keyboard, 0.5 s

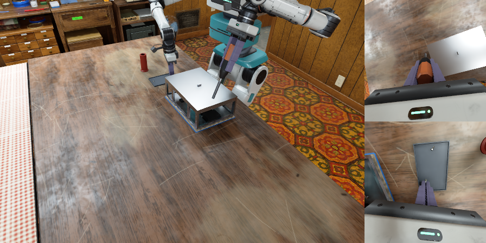R -58 746 1265, 6 100 2, -24 0 97, 2. L 170 464 871, -32 91 -25, -34 13 93, 34. Base. Camera 1522, 0 65 76, 100 0 0

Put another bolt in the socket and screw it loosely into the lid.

R> r15 x2 L> a13 r1 w16 i1 e1 l1 x10
